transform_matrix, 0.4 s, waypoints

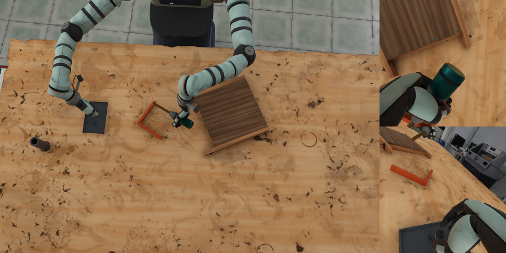R 657 -347 53, -16 19 -97, 76 65 0, 1, tips 15 29 91, 15 49 92, 6 36 62. L 731 12 147, 73 -54 -42, 27 -34 90, 0, tips 12 -35 102, 19 -44 103, 4 -38 100. Base. Camera 1075 80 1466, -25 -1 -97, -5 100 1
right matrix: -0.627 0.761 -0.164 0.657 0.738 0.648 0.187 -0.347 0.249 -0.004 -0.969 0.053; gripper: 0.001; thumb: 0.015 0.029 0.091; index: 0.015 0.049 0.092; middle: 0.006 0.036 0.062
left matrix: 0.628 0.271 0.729 0.731 0.771 -0.337 -0.540 0.012 0.099 0.901 -0.421 0.147; gripper: 0.000; thumb: 0.012 -0.035 0.102; index: 0.019 -0.044 0.103; middle: 0.004 -0.038 0.100
base: 0.000 0.000 0.000

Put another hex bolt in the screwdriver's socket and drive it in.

right matrix: -0.390 0.914 -0.108 0.664 0.897 0.404 0.178 -0.353 0.207 -0.027 -0.978 0.051; gripper: 0.002; middle: 0.006 0.036 0.061
left matrix: 0.628 0.274 0.728 0.731 0.772 -0.338 -0.539 0.012 0.099 0.900 -0.424 0.147; thumb: 0.008 -0.051 0.095; index: 0.018 -0.037 0.100; middle: 0.003 -0.028 0.093
